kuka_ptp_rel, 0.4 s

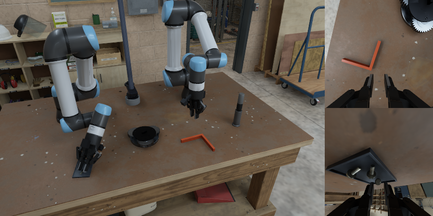R joints 9 31 135 199 124 -139, 561 -343 34, 53 -48 -70, 67 74 0, 23. L joints 6 0 120 120 90 118, 483 240 152, 0 0 -100, -93 -37 0, 24. Camera 1419 -227 825, -81 25 -52, 30 95 -1

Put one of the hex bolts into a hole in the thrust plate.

R: PTP_REL {A1 -0.15, A2 1.24, A3 0.08, A4 1.40, A5 -0.09, A6 -0.15}
